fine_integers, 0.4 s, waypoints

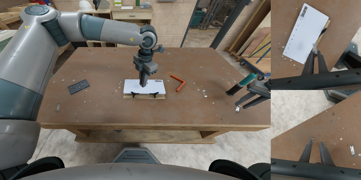R 434 -651 58, 0 1 -100, 58 82 1, 28. L 513 -39 155, 0 1 -100, -81 -59 -1, 13. Base. Camera 131 -2 555, 64 1 -77, 2 -100 0
43359,-65147,5824,9542,29929,152,2808,51288,-3850,15501,-27972,14145,-19,1302,0,0,0

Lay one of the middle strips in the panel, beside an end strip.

41982,-66790,3289,11595,29236,33,2808,51337,-3861,15474,-27883,14251,-52,974,-2,39,2
